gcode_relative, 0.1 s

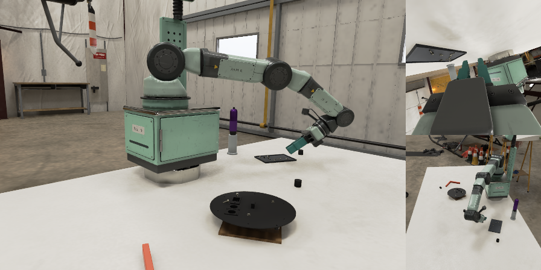R 194 420 828, -54 -57 -61, 64 -75 14, 22. Camera 806 -572 1091, -74 65 -19, 66 75 2

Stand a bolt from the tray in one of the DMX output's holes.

G91 G1 X-16.9 Y9.4 Z-4.4 A1.4 B0.8 C-0.9 S22.1
